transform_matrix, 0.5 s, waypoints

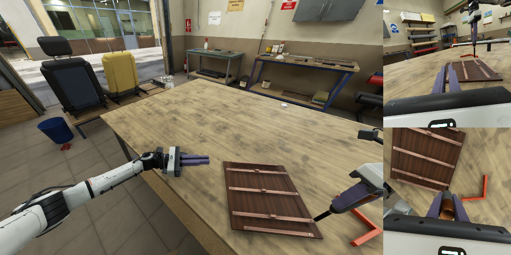R 391 -390 940, 0 0 -100, 25 -97 0, 30. L 514 22 876, 25 -97 -3, -97 -25 0, 9. Base. Camera 154 17 1342, 77 15 -62, 20 -98 0
right matrix: 0.968 0.251 0.002 0.391 0.251 -0.968 0.005 -0.390 0.003 -0.004 -1.000 0.940; gripper: 0.030
left matrix: 0.006 -0.968 0.249 0.514 -0.027 -0.249 -0.968 0.022 1.000 -0.001 -0.027 0.876; gripper: 0.009
base: 0.000 0.000 0.000

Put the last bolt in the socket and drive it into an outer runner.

right matrix: 0.968 0.251 0.001 0.395 0.251 -0.968 0.005 -0.388 0.002 -0.005 -1.000 0.934; gripper: 0.000
left matrix: 0.005 -0.968 0.249 0.513 -0.026 -0.249 -0.968 0.021 1.000 -0.002 -0.027 0.876; gripper: 0.010
